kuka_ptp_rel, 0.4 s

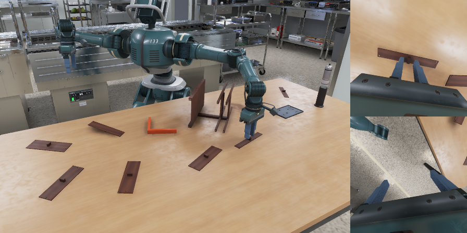R joints 111 60 -88 108 -76 102 -69, 421 -270 218, 7 2 -100, 86 50 7, 110. L joints 98 75 -111 53 -81 81 42, 410 659 30, 0 0 -100, 91 -42 0, 26. Torso joints 262. Base. Camera 1456 761 621, -82 -35 -45, -40 92 0

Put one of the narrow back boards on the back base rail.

L: PTP_REL {A1 -2.04, A2 -0.79, A3 -0.15, A4 -1.28, A5 1.24, A6 -1.39, A7 -1.01}
